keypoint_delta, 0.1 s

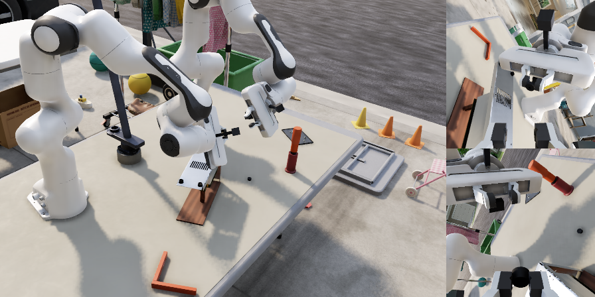R 45 720 1246, 57 28 77, 25 83 -49, 14. L 139 706 1330, -58 20 -79, -50 -85 16, 24. Camera 1012, 3 53 85, 100 -6 0

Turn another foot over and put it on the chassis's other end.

R495489525495553483485527492 L518480529500541506508537516
